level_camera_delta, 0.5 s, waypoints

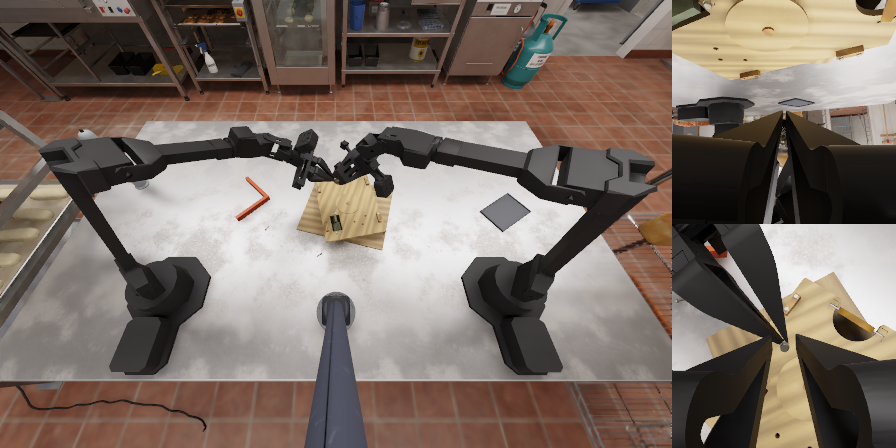R 7 487 446, -50 82 29, 62 10 78, 15. L -13 509 453, 85 52 -10, 19 -12 97, 2. Head 0 60. Camera 1412, 0 87 50, 100 0 0

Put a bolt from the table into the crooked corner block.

R497506501500500500500 L500500500500500500498
